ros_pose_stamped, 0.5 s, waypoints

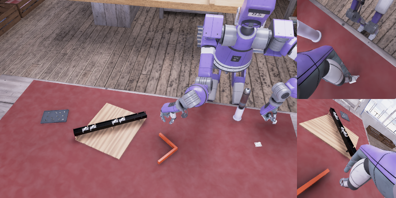R 577 -361 95, 0 0 -100, -25 -97 0, 9, tips 15 30 124, 15 63 125, 6 44 74, -10 40 66. L 398 217 34, 15 57 -81, 20 78 59, 0, tips 15 -40 124, 17 -50 125, 7 -44 67, -10 -41 59. Base. Camera 1421 -286 1082, -70 -15 -70, -20 98 -1
right_pose: {position: {x: 0.5771, y: -0.3611, z: 0.0945}, orientation: {x: 0.992, y: -0.124, z: 0.002, w: 0.001}}
right_gripper: {position: 0.0091}
right_thumb: {thumb_x: 0.0150, thumb_y: 0.0296, thumb_z: 0.1243}
right_index: {index_x: 0.0153, index_y: 0.0634, index_z: 0.1254}
right_middle: {middle_x: 0.0062, middle_y: 0.0440, middle_z: 0.0742}
right_ring: {ring_x: -0.0099, ring_y: 0.0402, ring_z: 0.0660}
left_pose: {position: {x: 0.3976, y: 0.2165, z: 0.0342}, orientation: {x: 0.118, y: 0.944, z: 0.306, w: 0.040}}
left_gripper: {position: 0.0000}
left_thumb: {thumb_x: 0.0151, thumb_y: -0.0403, thumb_z: 0.1245}
left_index: {index_x: 0.0168, index_y: -0.0505, index_z: 0.1252}
left_middle: {middle_x: 0.0066, middle_y: -0.0439, middle_z: 0.0665}
left_ring: {ring_x: -0.0101, ring_y: -0.0413, ring_z: 0.0594}
base: {forward: 0.0000, left: 0.0000, turn_left: 0.000}

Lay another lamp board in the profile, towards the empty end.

right_pose: {position: {x: 0.5770, y: -0.3608, z: 0.0944}, orientation: {x: 0.992, y: -0.124, z: 0.002, w: 0.001}}
right_gripper: {position: 0.0088}
right_thumb: {thumb_x: 0.0154, thumb_y: 0.0296, thumb_z: 0.1241}
right_index: {index_x: 0.0149, index_y: 0.0630, index_z: 0.1256}
right_middle: {middle_x: 0.0061, middle_y: 0.0432, middle_z: 0.0739}
right_ring: {ring_x: -0.0100, ring_y: 0.0403, ring_z: 0.0655}
left_pose: {position: {x: 0.3972, y: 0.2155, z: 0.0334}, orientation: {x: 0.116, y: 0.938, z: 0.323, w: 0.043}}
left_thumb: {thumb_x: 0.0149, thumb_y: -0.0368, thumb_z: 0.1247}
left_index: {index_x: 0.0163, index_y: -0.0534, index_z: 0.1263}
left_middle: {middle_x: 0.0066, middle_y: -0.0439, middle_z: 0.0670}
left_ring: {ring_x: -0.0101, ring_y: -0.0409, ring_z: 0.0601}
base: {forward: 0.0000, left: -0.0001, turn_left: 0.000}
